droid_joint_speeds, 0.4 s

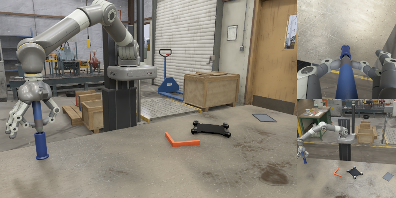R joints 43 59 -26 70 9 66 -12, 429 -584 136, 1 -2 -100, 20 -98 2, 22, tips 0 -26 157, 30 94 176, 0 20 160, -30 94 176. Torso joints 799. Base. Camera 1335 -644 426, -83 52 -22, 53 85 0

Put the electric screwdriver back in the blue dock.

[0.01, 0.03, 0.01, -0.01, 0.02, -0.03, 0.01, 0.95, 0.000, 0.000, 0.000, 0.000, 0.000, 0.000, 0.000, 0.000, 0.000, 0.000, 0.000, 0.000, 0.000, 0.000, 0.000, 0.000]
